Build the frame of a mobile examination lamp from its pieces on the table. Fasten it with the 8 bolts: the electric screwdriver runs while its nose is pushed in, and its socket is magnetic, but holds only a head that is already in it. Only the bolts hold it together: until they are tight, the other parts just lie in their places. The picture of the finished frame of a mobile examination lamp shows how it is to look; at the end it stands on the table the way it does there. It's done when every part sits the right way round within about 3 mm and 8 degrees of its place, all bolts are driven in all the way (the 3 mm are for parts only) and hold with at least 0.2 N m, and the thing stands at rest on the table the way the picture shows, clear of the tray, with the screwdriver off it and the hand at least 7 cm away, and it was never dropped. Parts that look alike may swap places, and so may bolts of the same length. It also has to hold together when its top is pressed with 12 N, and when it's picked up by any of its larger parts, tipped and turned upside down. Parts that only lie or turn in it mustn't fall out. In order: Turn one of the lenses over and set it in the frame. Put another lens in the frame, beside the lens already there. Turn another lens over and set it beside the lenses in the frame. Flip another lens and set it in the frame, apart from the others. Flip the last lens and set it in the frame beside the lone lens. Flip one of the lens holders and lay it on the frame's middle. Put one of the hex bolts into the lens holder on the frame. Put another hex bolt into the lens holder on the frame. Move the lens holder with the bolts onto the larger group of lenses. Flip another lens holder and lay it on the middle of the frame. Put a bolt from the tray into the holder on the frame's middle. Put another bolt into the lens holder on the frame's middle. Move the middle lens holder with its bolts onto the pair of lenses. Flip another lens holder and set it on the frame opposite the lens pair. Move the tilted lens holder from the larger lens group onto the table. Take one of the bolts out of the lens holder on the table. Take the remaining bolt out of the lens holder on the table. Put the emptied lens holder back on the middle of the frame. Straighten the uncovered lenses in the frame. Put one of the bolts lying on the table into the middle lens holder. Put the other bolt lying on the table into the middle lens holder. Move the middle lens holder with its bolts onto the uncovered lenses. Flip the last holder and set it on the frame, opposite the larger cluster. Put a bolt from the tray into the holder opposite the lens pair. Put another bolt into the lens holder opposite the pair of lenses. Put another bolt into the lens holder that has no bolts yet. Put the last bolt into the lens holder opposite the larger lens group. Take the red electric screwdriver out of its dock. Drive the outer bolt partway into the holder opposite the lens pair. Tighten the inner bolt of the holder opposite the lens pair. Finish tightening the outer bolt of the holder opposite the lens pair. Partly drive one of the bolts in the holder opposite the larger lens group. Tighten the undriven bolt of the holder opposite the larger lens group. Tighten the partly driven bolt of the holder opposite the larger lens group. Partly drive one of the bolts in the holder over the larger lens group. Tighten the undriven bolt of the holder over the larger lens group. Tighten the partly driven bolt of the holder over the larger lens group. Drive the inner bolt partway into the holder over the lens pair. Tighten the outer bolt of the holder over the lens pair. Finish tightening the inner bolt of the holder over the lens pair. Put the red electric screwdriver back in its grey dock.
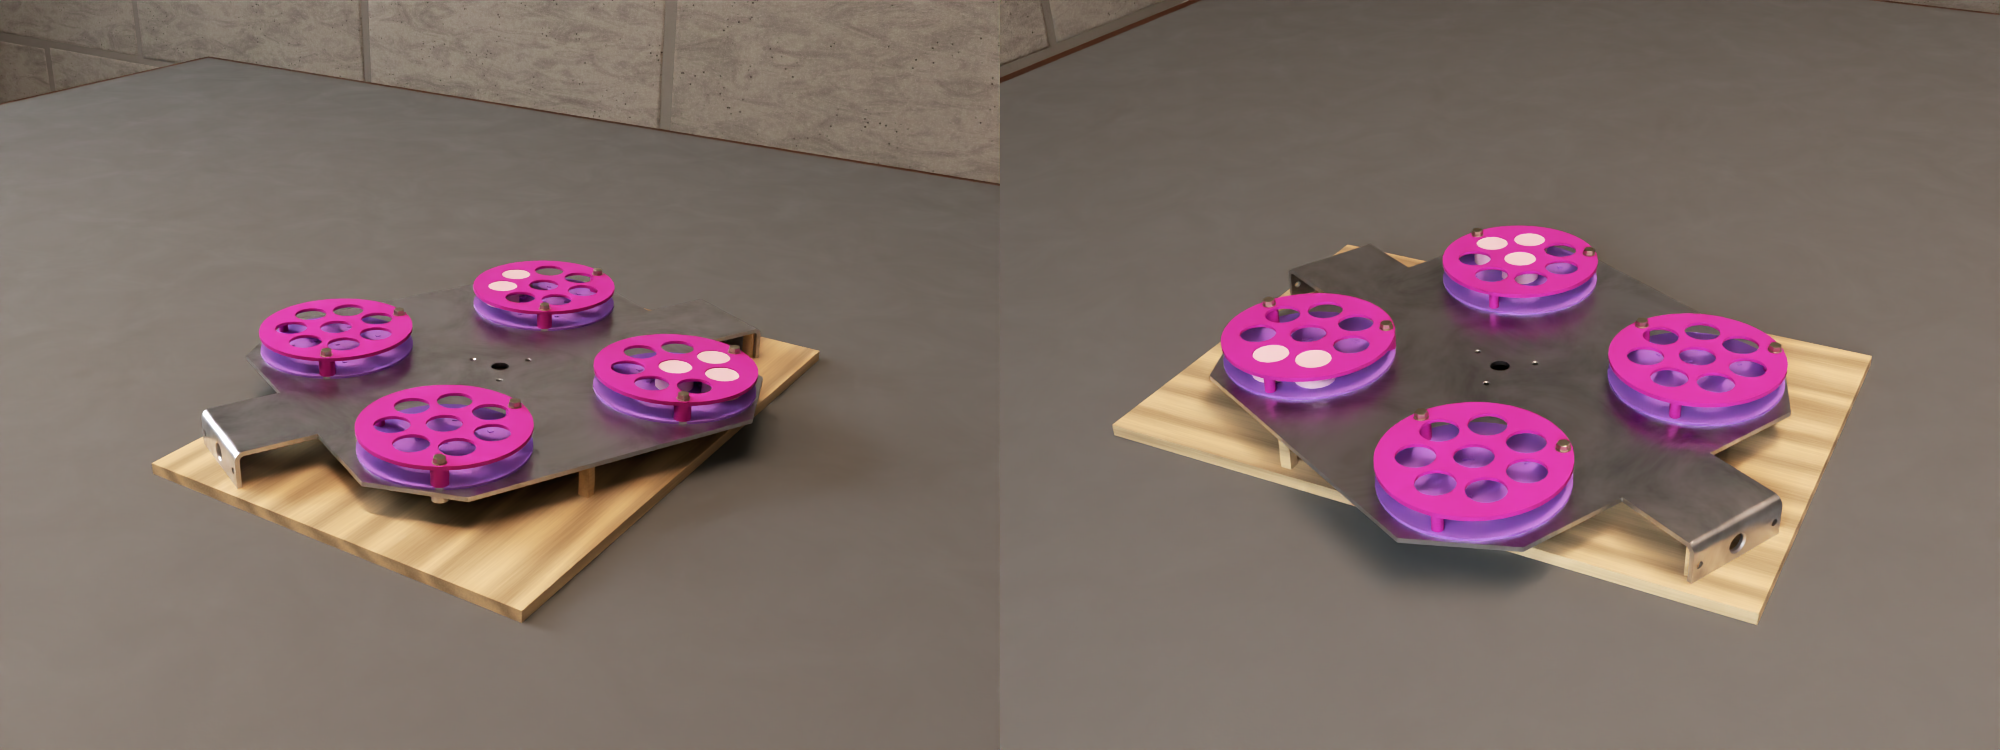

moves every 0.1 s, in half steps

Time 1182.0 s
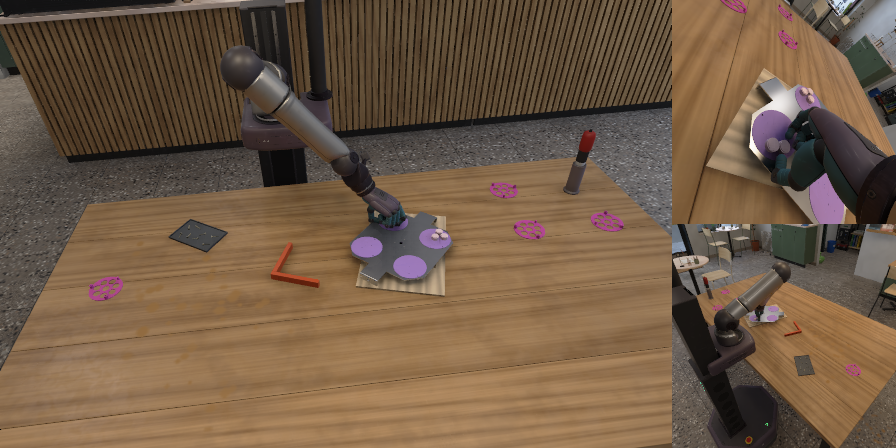C539 R526715513499600500595501470015t517526607i517568608m506544574r490540566l479539560e440597515

hold
hold
hold
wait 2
R498496501
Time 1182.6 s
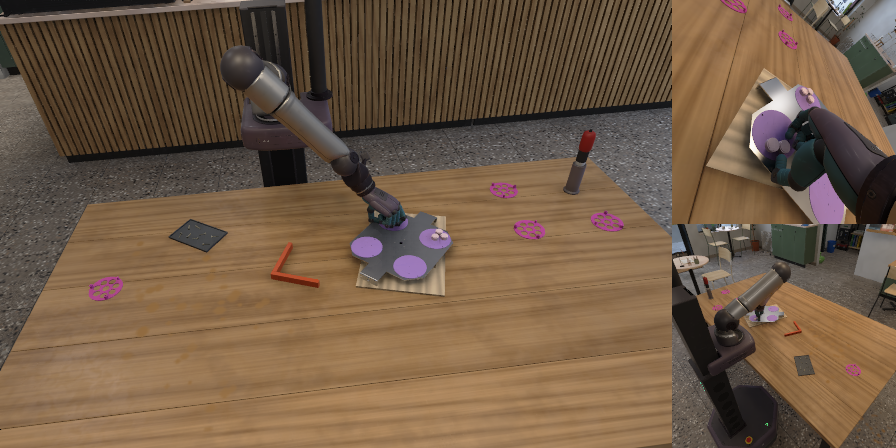C539 R526715513499600500595501470015t517526607i517568608m506544574r490540566l479539560e440597515

R497492502
R496486501500502500500
R490480500
R476476495501508502500
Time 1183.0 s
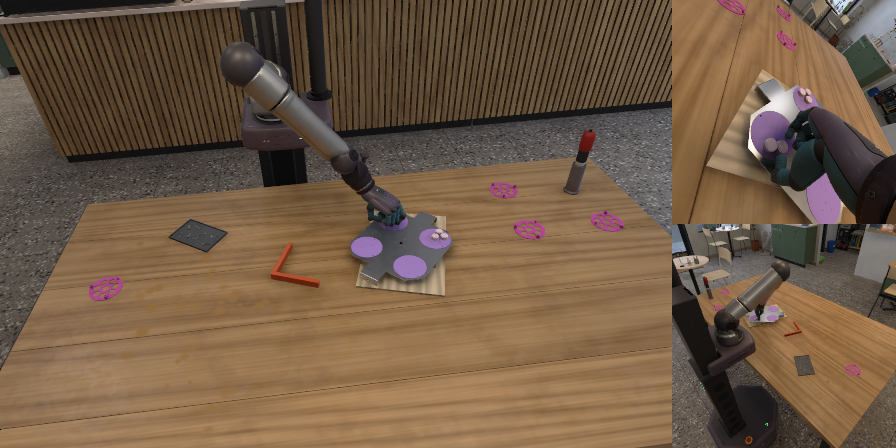C539 R526714513499600500595501470015t517526607i517568608m506544574r490540566l479539560e440595516

R460474489500514503500
R435476483499524506500i500499500e462466523
R414482473499532508500i500499500e449470525
R395488467498538511500t500503499i500498499m500500499l500500499
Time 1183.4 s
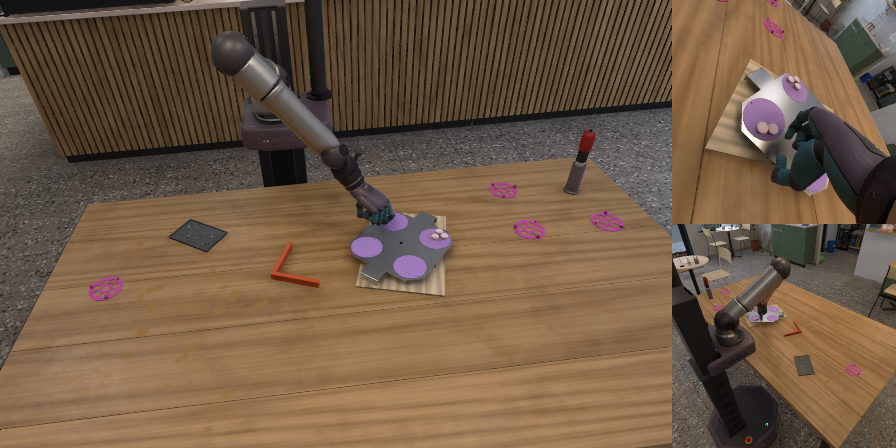C539 R516710509496600500590503457015t517526607i517568608m506544574r490540566l479539560e435590520

R384492463499542513500t500500499i500499500m499500500l499500500e441468531
R374494463498544514500t500502499i500498499m500500499l500500499
R371494462498546514500t501504499i501496499m500500497r500500497l501500497
R369496462498546514500t501506499i501495498e450468536
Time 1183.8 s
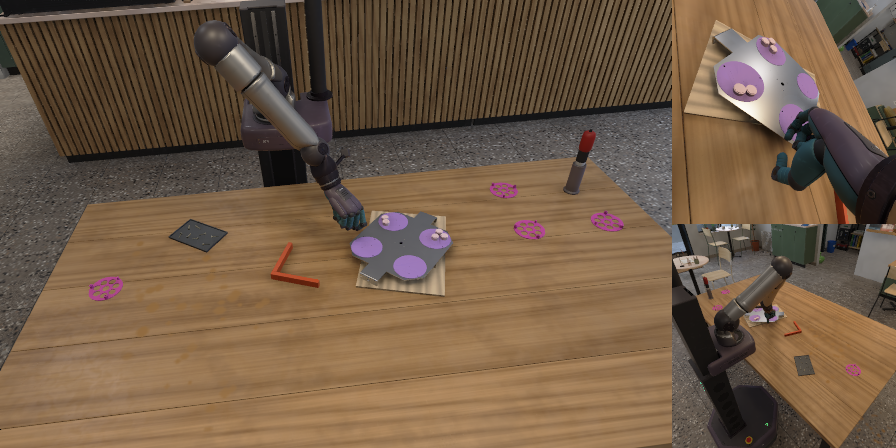C539 R496709503490599501577509437010t517530605i518564606m506544572r490540564l479539557e426586525

R369496462501546514500t501504499m500500497r500500497e455470537
R369498462501546514500t500498501i499502501m500500502r500500502l500500502
R369498462501548514500i499503502m500500502l500500502
R370498461498548514500m500500502
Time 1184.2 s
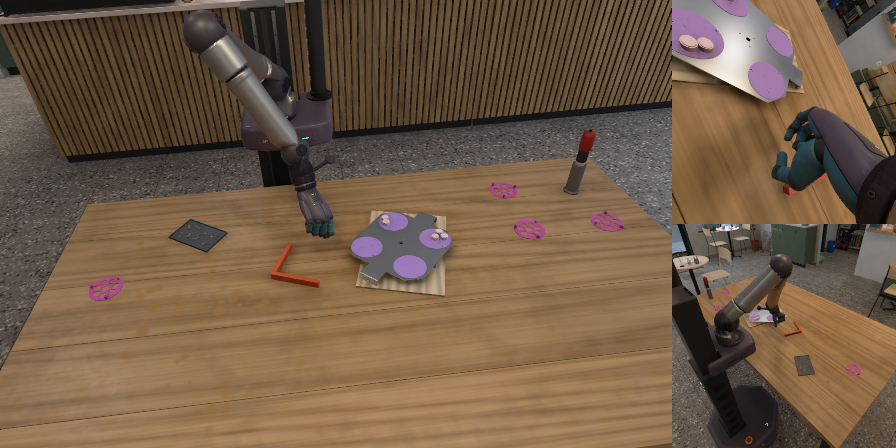C539 R478709498484599504561513422009t518530606i518565607m506543572r491540565l479539558e419581530

R370496461498548514500m500500502r500500502l500500501e481476531
R372496459499546516500l500500501
R372496459499546516500e489482523
R371496458499546516500t500502499i500498499m500500499r500500499
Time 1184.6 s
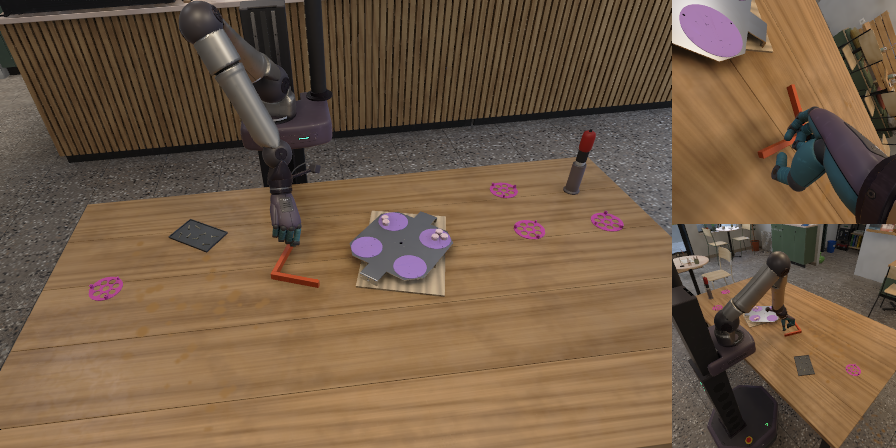C539 R457708492478597509538517409011t517529606i517565608m506543574r491540566l479539559e416577535

R371496458498546514500t500505499i501495499m500500497r500500497l500500498
R369496459498546514500t500507498i501493498m500500497e489494513
R369496459498548514500m500500497r500500497l501500497
R369496459498548514500t500497501i499502501m500500502r499500502l500500502
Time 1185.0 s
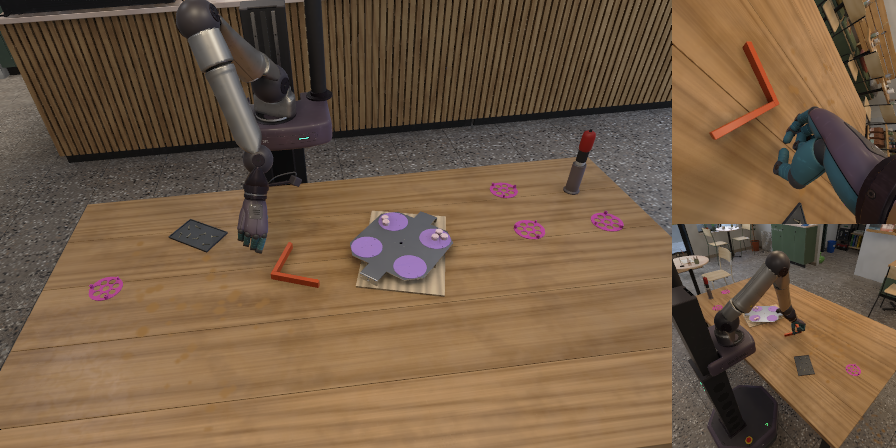C539 R437708486474595514512518402001t518535604i518559606m506543571r491540563l479539557e414576537

R371494458499546516500t500496502i499504502m500500502l500500502e489506498
R371494458499546516500m500500502r500500502
R372494459499546516500m500500502r500500501l500500501
R370496461498546514500
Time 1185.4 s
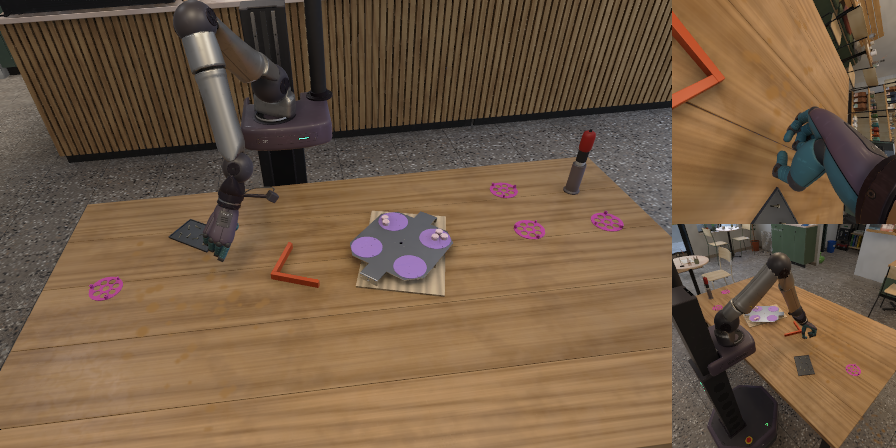C539 R414707479471593522483517403007t517531606i518563608m506543574r490540566l479539559e412577537

R370496461498546514500
R369496459498548514500
R369496459498548514500
R369496459498548514500
